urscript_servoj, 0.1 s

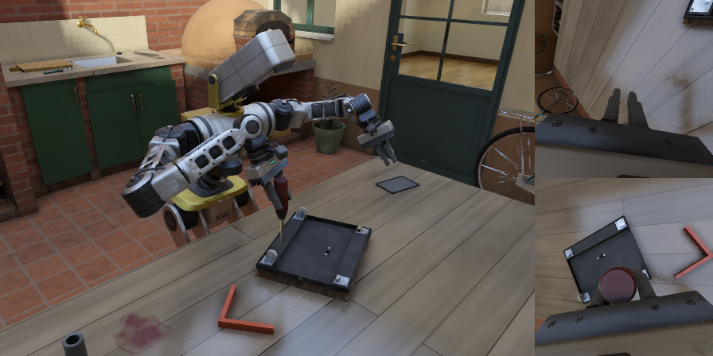R joints 85 46 -58 122 -97 97 -118, 420 -130 232, 38 22 -90, 22 -97 -15, 35. L joints 68 79 -49 127 -114 93 -24, 429 362 205, 53 20 -82, -75 -35 -57, 15. Torso joints 309. Base. Camera 1088 -810 748, -66 62 -43, 68 73 1
servoj([1.4821, 0.7994, -1.0197, 2.1312, -1.6845, 1.6933, -2.0587]) # right
rq_move(174) # right
servoj([1.1867, 1.3852, -0.8620, 2.2242, -1.9821, 1.6151, -0.4118]) # left
rq_move(221) # left
set_torso([0.309])
set_base([0.000, 0.000, 0.0000])

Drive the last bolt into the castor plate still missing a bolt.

servoj([1.4415, 0.9142, -1.0086, 2.1633, -1.6903, 1.6670, -2.2651]) # right
rq_move(197) # right
servoj([1.1860, 1.3851, -0.8622, 2.2227, -1.9811, 1.6133, -0.4134]) # left
set_base([0.000, 0.000, -0.0003])
